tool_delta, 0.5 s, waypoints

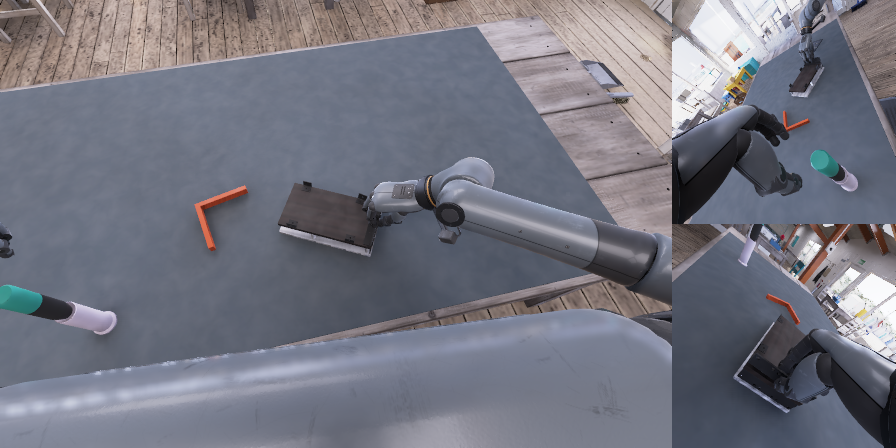R 96 617 323, -12 99 4, -95 -13 28, 0, tips 17 40 123, 24 54 125, 6 55 125, -14 43 56. L -506 409 150, 0 100 0, -74 0 -68, 55, tips 17 -11 123, 27 -82 125, 6 -83 124, -16 -83 121. Base. Camera 689, 0 89 46, 100 0 0

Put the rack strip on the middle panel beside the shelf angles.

R500500504t503514495i499491496m500494497r500500501 L500500500500500500501t500501500i500500500m500500500r500500500 B500500500
